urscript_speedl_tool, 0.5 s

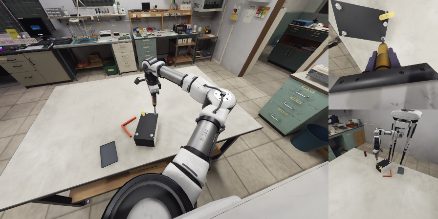R -65 471 540, 1 100 1, -29 0 96, 30. Base. Head -17 47. Camera 718, 0 73 69, 100 0 0

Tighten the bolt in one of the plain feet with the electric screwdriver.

speedl(in_tool([0.000, 0.000, 0.000, 0.00, 0.00, 0.00]), a=5)
rq_move(253)
set_base([0.000, 0.000, 0.000])
set_head([0.00, 0.00])
